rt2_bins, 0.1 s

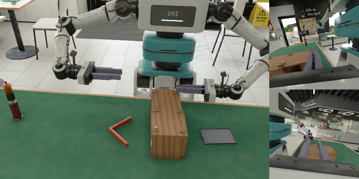R 386 -220 267, 0 100 0, 100 0 0, 34. L 310 53 164, -9 -99 -7, -100 9 0, 6. Base. Camera 1275 -68 813, -82 -8 -57, -10 99 1

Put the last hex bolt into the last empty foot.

0 128 128 128 128 128 128 188 128 128 127 125 128 128 255 128 128 128
